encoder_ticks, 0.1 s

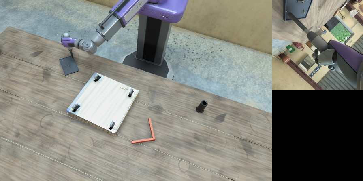R joints 25 68 110 -88 -72 14, 480 -443 161, -71 -70 -4, 69 -70 -18, 0, tips 35 65 101, 19 32 74, 6 29 74, -8 26 69, -20 27 70. Torso joints 690. Base. Camera 1275 283 1107, -51 -14 -85, -35 94 5
2328,2817,110,1042,1227,2207,0,35,65,101,19,32,74,6,29,74,-8,26,69,-20,27,70,690,0,0,2048

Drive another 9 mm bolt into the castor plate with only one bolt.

2328,2825,111,1054,1212,2203,0,34,68,100,19,32,73,5,29,74,-9,29,53,-18,26,50,690,0,0,2048
